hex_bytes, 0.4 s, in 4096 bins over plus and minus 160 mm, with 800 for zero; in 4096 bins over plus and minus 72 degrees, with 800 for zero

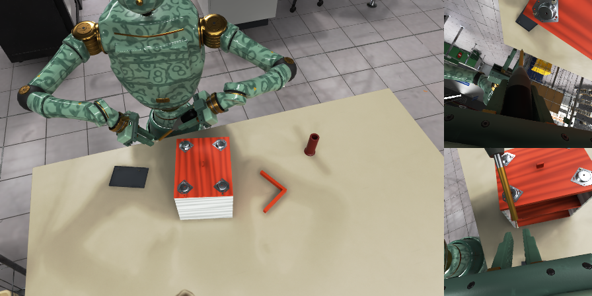R -275 974 729, 63 78 5, 6 1 -100, 18. L -152 875 733, -87 47 -13, 24 18 -95, 36. Base. Camera 1219, -1 82 58, 100 2 0

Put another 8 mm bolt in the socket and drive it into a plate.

4AF75D9037AC694A73DCA68BA2473877B8EE792C2F800800800
